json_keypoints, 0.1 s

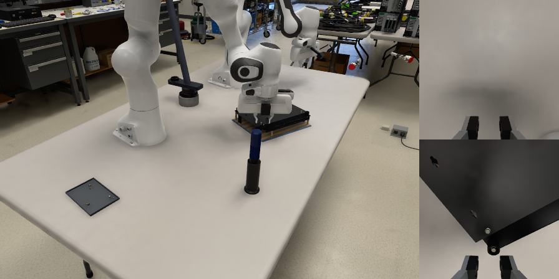R 452 -131 845, 0 0 -100, 87 50 0, 25. L 401 501 891, 0 1 -100, -34 -94 -1, 24. Camera 842 -1113 1375, -47 72 -51, 84 54 -1
{"right": {"points": [452.0, -131.1, 965.3, 432.0, -142.6, 845.4, 471.4, -120.0, 845.2]}, "left": {"points": [400.3, 500.3, 1011.3, 393.2, 480.0, 891.1, 408.4, 521.9, 891.4]}}

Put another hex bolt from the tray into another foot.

{"right": {"points": [441.9, -154.9, 976.2, 425.0, -167.8, 856.9, 454.5, -152.2, 855.7]}, "left": {"points": [400.2, 500.3, 1011.4, 393.1, 480.1, 891.3, 408.2, 521.9, 891.6]}}
